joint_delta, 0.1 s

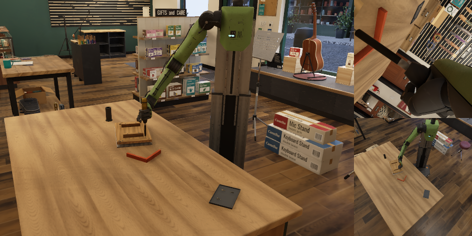R joints -7 35 50 45 -55, 461 -506 178, 83 -56 -4, 56 83 -4, 0, tips 35 65 102, 20 39 66, 5 38 66, -10 36 59. Torso joints 890. Base. Camera 1971 -27 750, -93 -15 -34, -17 99 1

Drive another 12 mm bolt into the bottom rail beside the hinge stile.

R497502506495504500t500501499i501508492m500508494r499508494
